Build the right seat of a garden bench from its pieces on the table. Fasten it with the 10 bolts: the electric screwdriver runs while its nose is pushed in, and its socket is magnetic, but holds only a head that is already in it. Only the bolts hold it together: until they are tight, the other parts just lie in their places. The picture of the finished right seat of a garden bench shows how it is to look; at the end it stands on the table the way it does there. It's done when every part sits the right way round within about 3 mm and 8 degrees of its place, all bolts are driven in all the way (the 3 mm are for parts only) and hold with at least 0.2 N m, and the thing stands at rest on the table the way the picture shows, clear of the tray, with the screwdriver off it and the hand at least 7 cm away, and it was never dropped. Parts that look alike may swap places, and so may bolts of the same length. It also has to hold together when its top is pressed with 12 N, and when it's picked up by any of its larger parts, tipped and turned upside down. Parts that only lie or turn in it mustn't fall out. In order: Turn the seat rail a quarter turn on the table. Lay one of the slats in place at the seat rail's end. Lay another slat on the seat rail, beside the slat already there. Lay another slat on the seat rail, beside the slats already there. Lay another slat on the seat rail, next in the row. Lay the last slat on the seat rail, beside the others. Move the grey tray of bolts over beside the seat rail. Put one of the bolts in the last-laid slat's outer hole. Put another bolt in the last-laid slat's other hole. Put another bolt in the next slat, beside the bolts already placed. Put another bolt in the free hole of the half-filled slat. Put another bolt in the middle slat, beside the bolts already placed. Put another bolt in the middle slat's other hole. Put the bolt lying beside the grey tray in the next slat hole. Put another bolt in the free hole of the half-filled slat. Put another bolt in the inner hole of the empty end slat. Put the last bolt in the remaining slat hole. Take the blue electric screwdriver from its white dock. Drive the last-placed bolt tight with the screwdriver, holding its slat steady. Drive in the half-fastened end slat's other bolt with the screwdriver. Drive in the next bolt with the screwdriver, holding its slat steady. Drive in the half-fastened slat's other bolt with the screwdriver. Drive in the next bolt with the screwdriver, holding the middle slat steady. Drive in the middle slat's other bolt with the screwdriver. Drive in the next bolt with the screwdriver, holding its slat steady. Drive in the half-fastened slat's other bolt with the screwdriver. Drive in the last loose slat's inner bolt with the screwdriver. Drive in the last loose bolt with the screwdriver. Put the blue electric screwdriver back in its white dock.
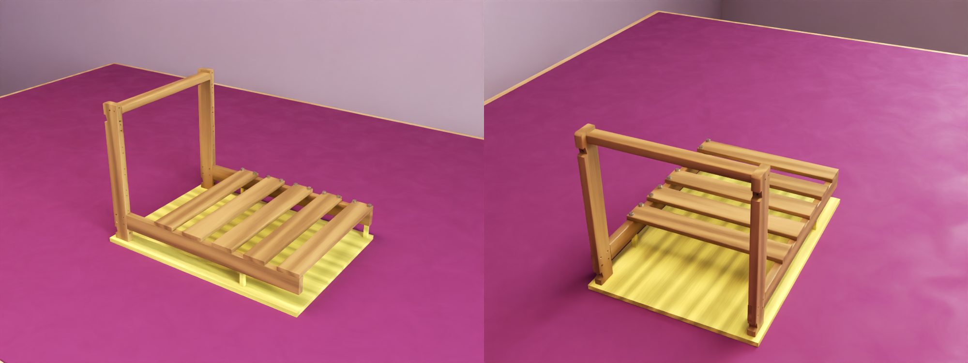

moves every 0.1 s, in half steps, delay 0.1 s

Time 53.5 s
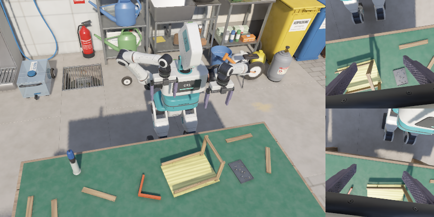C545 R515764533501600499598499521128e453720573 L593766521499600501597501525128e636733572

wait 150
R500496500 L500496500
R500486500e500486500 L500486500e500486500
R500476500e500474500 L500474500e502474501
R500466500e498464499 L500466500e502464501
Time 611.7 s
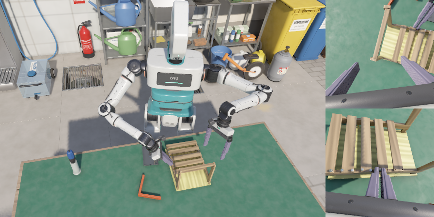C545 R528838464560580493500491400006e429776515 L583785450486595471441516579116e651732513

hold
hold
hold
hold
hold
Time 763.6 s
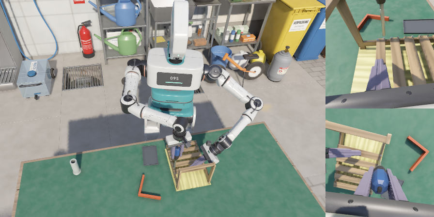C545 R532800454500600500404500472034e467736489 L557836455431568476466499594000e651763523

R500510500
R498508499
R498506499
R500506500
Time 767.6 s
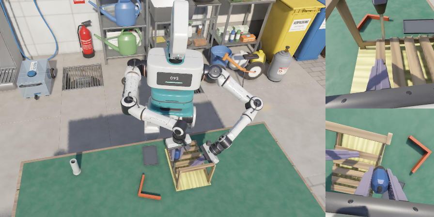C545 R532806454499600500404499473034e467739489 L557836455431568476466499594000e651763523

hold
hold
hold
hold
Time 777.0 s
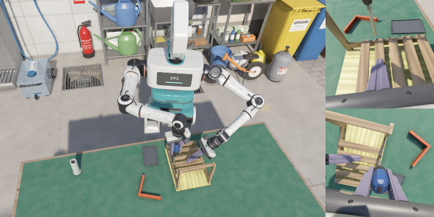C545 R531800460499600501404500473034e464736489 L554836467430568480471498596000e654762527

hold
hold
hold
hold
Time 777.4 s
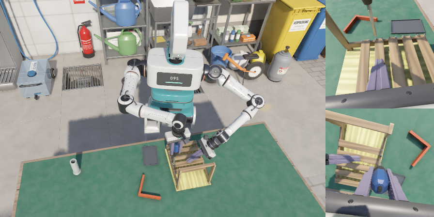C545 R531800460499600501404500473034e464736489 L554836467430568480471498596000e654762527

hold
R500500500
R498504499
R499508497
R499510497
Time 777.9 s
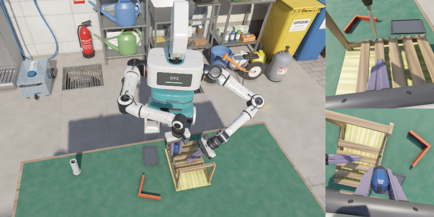C545 R531800460499600501404500473034e463736489 L554836467430568480471498596000e654762527

R501508498
R500506500
R499506502
R497506501
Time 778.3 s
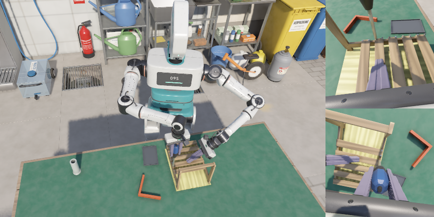C545 R531803460499600501404500473034e463737489 L554836467430568480471498596000e654762527

R498508499
R500512500
R500514500500500500500
R500514500
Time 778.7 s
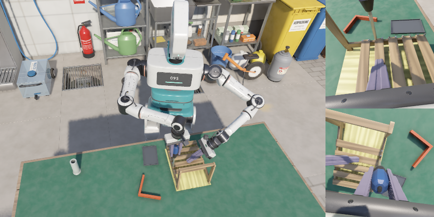C545 R531804460500600501404500473034e463738489 L554836467430568480471498596000e654762527

R500514500
R500512500
R500512500
R498512499
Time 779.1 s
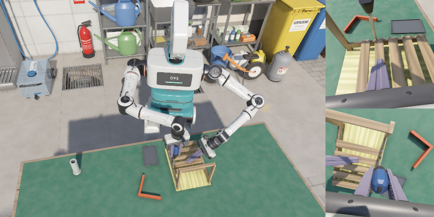C545 R531804460500600500404500473034e463738489 L554836467430568480471498596000e654762527

hold
hold
R500512500
hold
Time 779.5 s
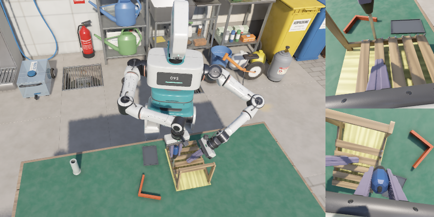C545 R531805460500600501404500473034e463739489 L554836467430568480471498596000e654762527

hold
R498514499
hold
hold
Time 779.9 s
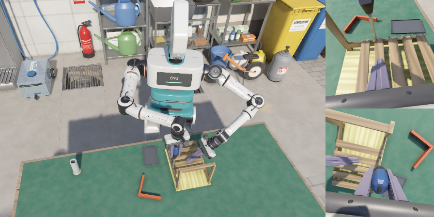C545 R531805460500600501404500473034e463739489 L554836467430568480471498596000e654762527

R498514499
hold
R498514499
hold
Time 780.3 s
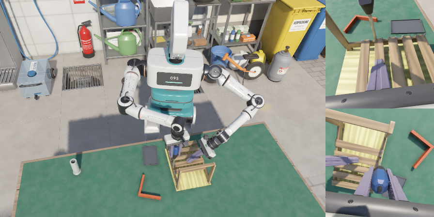C545 R531805460500600501404500473034e463739489 L554836467430568480471498596000e654762527

R498514499
hold
hold
hold
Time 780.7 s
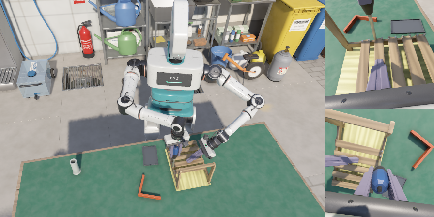C545 R531805460500600501404500473034e463739489 L554836467430568480471498596000e654762527

hold
hold
hold
hold
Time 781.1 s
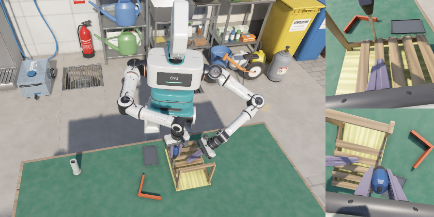C545 R531805460500600501404500473034e463739489 L554836467430568480471498596000e654762527

hold
hold
hold
hold
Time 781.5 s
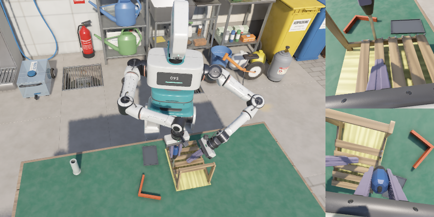C545 R531805460500600501404500473034e463739489 L554836467430568480471498596000e654762527

hold
hold
hold
hold
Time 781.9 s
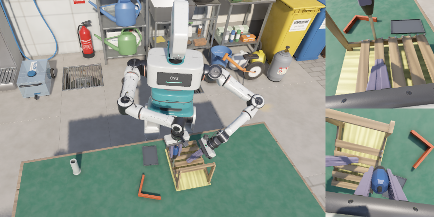C545 R531806460500600501404500473034e463739489 L554836467430568480471498596000e654762527

hold
hold
hold
hold
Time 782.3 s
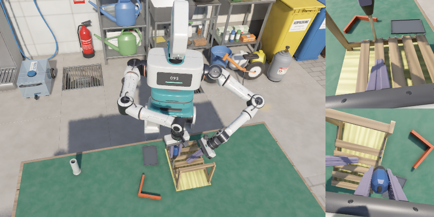C545 R531806460500600501404500472034e463739489 L554836467430568480471498596000e654762527

hold
hold
hold
hold
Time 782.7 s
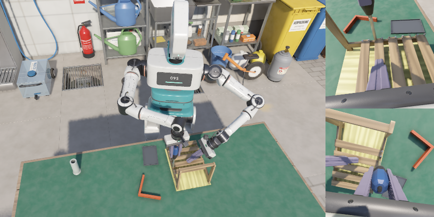C545 R531806460500600501404500473034e463739489 L554836467430568480471498596000e654762527

hold
R498506499
R498494499
R498482499
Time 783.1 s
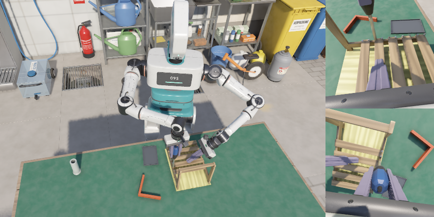C545 R531805460500600501404500473034e463739489 L554836467430568480471498596000e654762527

R498474499
R500466500
R502476501
R501488503
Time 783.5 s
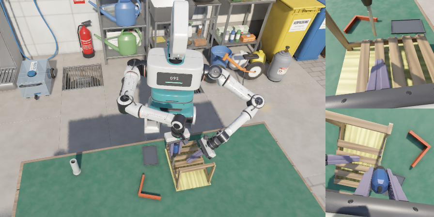C545 R531800460500600501404500473034e463736489 L554836467430568480471498596000e654762527

R499494508
R496496511
R496496518
R495498519
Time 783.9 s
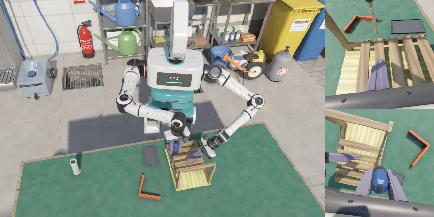C545 R530799462500600501404500473034e462735489 L554836467430568480471498596000e654762527

R496500516
R498502512
R500502506
hold
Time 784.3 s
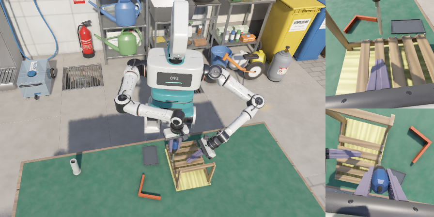C545 R530799465500600501404500473034e460736489 L554836467430568480471498596000e654762527

hold
hold
hold
R500498500
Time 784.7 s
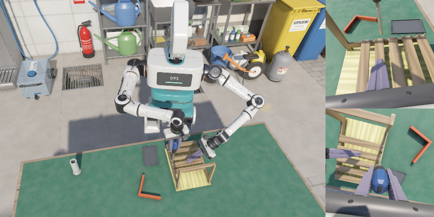C545 R530799465500600501404500473034e460736489 L554836467430568480471498596000e654762527

hold
hold
hold
hold
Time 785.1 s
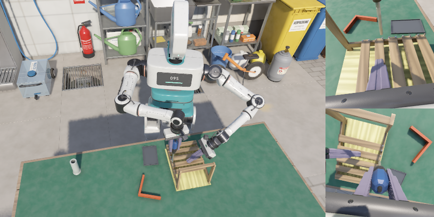C545 R530799465500600501404500473034e460736489 L554836467430568480471498596000e654762527

hold
hold
hold
hold
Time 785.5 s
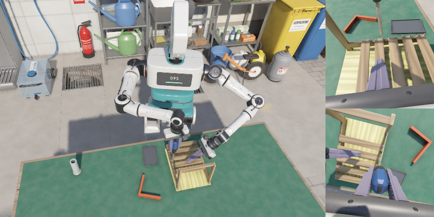C545 R530799465500600501404500473034e460736489 L554836467430568480471498596000e654762527

hold
hold
hold
hold
hold
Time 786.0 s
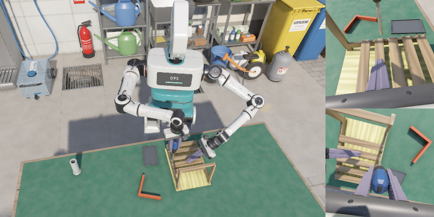C545 R530799465500600501404500473034e460736489 L554836467430568480471498596000e654762527

hold
hold
hold
hold
hold
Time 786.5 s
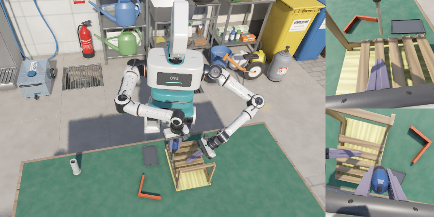C545 R530799465500600501404500473034e460736489 L554836467430568480471498596000e654762527

R500500500
R499504502
R501510504
R501512503498500499500
R501510503
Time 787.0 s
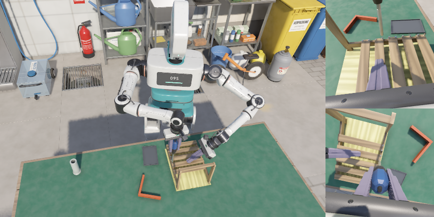C545 R530801466500600501404500473034e460737489 L554836467430568480471498596000e654762527

R502508501
R500508500
R500508500
R497510501
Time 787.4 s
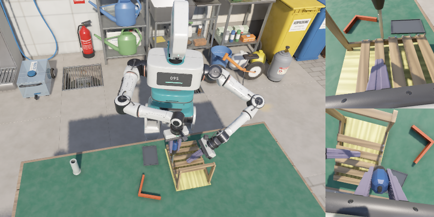C545 R530803466500600500404500473034e459738490 L554836467430568480471498596000e654762527

R497512501500500500500
R497514501
R497516501
R500514500
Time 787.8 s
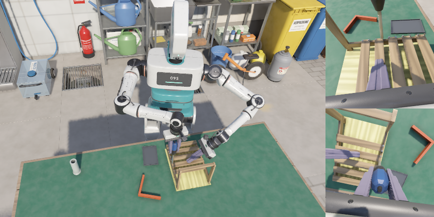C545 R530804466500600499404500473034e459738490 L554836467430568480471498596000e654762527

R500514500
hold
hold
hold
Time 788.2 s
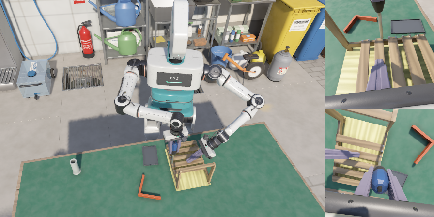C545 R530805466500600499404500473034e459739490 L554836467430568480471498596000e654762527

R497514501
hold
R499514502
hold
